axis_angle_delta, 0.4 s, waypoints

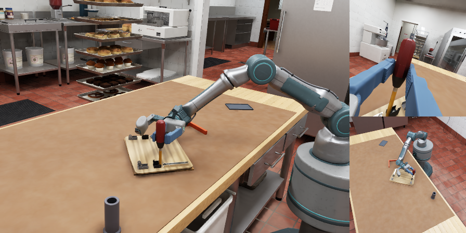R 519 616 139, -27 96 3, 96 27 0, 30. Base. Camera -102 1409 609, 53 -77 -36, -81 -59 7

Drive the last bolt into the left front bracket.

position: -0.2 -1.9 0.4; rotation: 0.99 -0.12 0.03 9.0; gripper: 0.0
base: 0.0 0.0 0.0
